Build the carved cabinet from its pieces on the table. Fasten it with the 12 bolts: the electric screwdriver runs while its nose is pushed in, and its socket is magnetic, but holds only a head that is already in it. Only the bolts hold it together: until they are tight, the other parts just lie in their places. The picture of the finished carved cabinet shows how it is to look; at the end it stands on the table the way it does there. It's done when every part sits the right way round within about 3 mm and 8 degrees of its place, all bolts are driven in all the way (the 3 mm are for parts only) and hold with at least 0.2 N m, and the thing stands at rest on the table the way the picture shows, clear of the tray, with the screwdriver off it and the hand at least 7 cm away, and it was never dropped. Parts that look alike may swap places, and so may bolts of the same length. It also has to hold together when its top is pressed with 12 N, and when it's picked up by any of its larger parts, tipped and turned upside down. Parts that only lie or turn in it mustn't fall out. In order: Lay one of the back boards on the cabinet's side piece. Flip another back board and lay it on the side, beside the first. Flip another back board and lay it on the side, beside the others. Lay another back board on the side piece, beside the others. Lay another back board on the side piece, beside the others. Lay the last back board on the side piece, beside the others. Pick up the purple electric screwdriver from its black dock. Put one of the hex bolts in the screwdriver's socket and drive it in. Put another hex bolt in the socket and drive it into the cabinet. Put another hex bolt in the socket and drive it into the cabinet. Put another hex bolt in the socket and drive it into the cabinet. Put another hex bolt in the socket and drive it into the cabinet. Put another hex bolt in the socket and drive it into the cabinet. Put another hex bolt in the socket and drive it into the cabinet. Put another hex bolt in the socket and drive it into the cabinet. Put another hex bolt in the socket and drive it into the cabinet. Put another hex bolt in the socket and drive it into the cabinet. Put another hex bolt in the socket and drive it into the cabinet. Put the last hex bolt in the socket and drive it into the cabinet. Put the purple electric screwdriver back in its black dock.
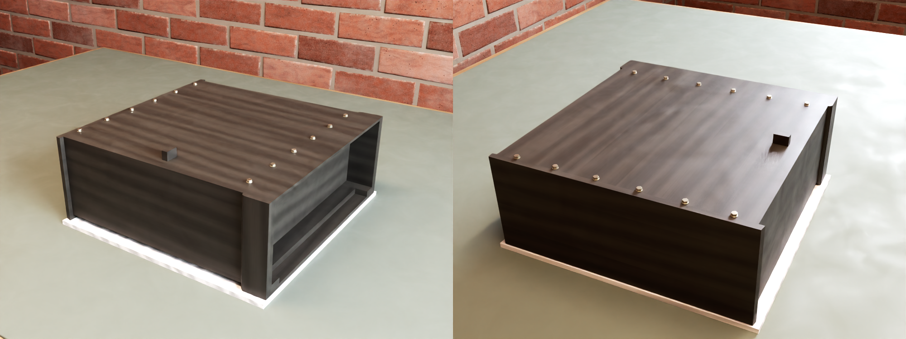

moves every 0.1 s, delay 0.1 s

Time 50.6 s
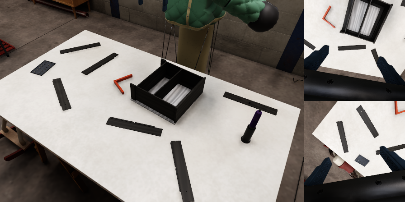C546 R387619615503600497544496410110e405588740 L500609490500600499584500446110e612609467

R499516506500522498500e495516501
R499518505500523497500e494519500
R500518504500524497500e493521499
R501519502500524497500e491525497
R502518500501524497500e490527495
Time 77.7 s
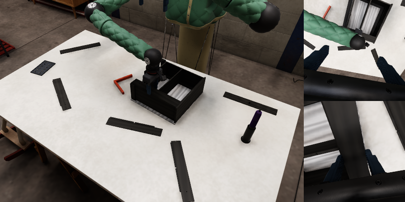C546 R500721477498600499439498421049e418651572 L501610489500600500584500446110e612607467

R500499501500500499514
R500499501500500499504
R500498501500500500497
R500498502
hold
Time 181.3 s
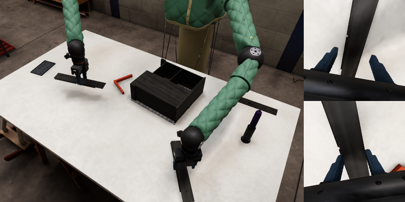C546 R399724502494600496523505597049e386613618 L534739371495600499599505510072e616660470

R525493501501480500500e505500487
R525493501501480500500
R526492501501480501500
R525493503500480501500
R525492503500481501500
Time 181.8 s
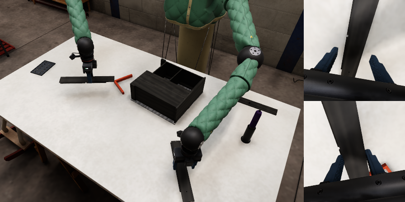C546 R412721502494600496488504599049e387611617 L534740371495600499599505509072e616659470

R525492503501481500500
R526491502501480501500
R526492502501480501500e507498485
R526492501501480501500
R527493502501481501500
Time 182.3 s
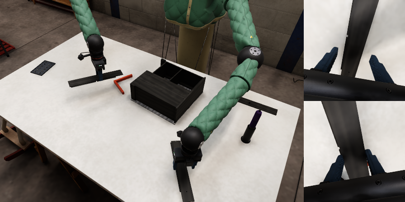C546 R425718502494600495454502589049e388608614 L534740371495600499599505509072e616660470

R526494504501481501500
R525496504500480500500
R524496503500480500500
R526496503501480501500e508501483
R527495503501481501500
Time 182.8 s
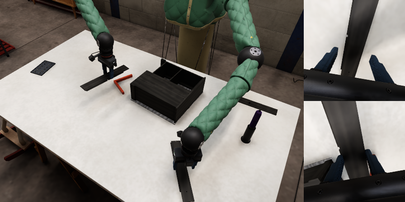C546 R438716503495600494426500567049e390607611 L534740371495600499599505510072e616660470

R527495502501481501500
R525495502500481501500
R526494502500480501500
R525494503500480501500e509500483
R526494503501480501500
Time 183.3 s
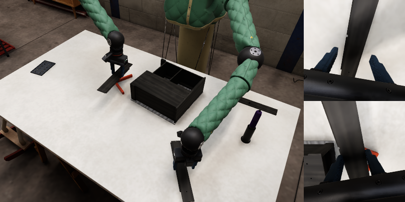C546 R452714504495600493408498538049e393604605 L534740371495600499599505510072e616660470

R526494502501480501500
R526496502501481501500
R526496502501480501500
R525496502501480501500
R525496501500480501500e512501481
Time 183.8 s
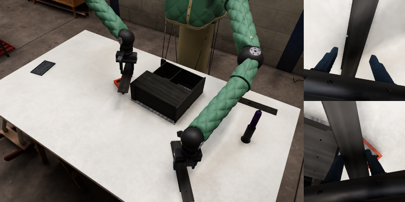C546 R465712504495600493400495503049e397602598 L534740371495600499599505510072e616659470

R525496501500481501500
R526496501500480501500
R525496503501480501500
R526496504501480501500
R525496504501481501500
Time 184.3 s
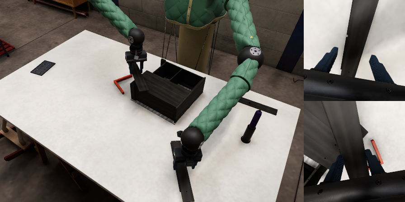C546 R478710504495600493406493468049e402601591 L534740371495600499599505510072e616659470

R525496503501480501500e513501482
R525497502501480501500
R525497501500480501500
R528499502500481501500
R532499503500482501500
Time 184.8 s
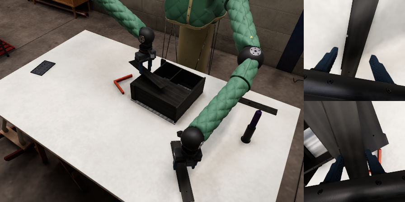C546 R491709505496600493422492437049e407599584 L534740371495600499599505509072e616659470

R539502504501486501500
R547504504500490501500e529507467
R550508504500494501500
R546511503
R534514503
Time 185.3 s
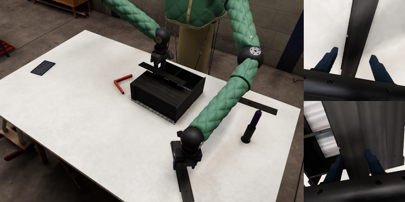C546 R512712505495600492439491421049e419600570 L534740371495600499599505509072e615659470

R523514502
R511509502
R504503502
hold
L500497502
